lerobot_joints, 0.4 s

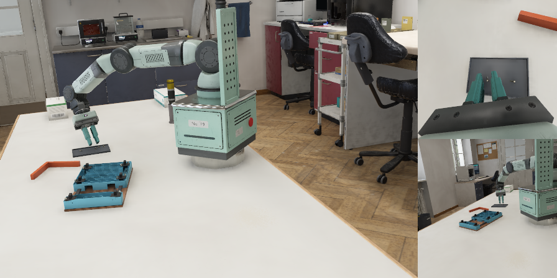R joints -6 86 -8 38 23 89 28, 539 68 798, -52 24 -82, 50 86 -7, 20. Camera -783 1411 1347, 48 -83 -30, -87 -48 -6
{"j1.pos": -6.3, "j2.pos": 85.7, "j3.pos": -7.5, "j4.pos": 38.4, "j5.pos": 23.1, "j6.pos": 88.6, "j7.pos": 27.7, "grip.pos": 21}

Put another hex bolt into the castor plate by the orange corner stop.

{"j1.pos": -6.2, "j2.pos": 86.6, "j3.pos": -7.5, "j4.pos": 37.2, "j5.pos": 23.2, "j6.pos": 89.1, "j7.pos": 28.1, "grip.pos": 21}
